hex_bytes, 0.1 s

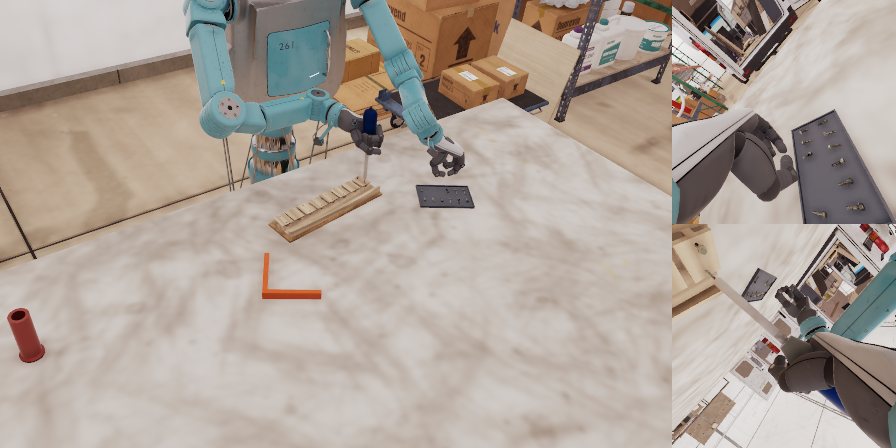R 152 888 1371, 27 5 -96, 96 2 27, 0, tips 37 64 103, 19 34 73, 5 33 72. L 360 1017 1449, -1 100 0, -92 -1 -39, 0, tips 18 -36 106, 19 -58 108, 6 -44 74. Base. Camera 1060, 4 64 77, 100 -6 0

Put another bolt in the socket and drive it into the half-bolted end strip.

7F580380B800800800FFF800800800800800800800800800800800800800800800FFF800800800800800800800800800800800800
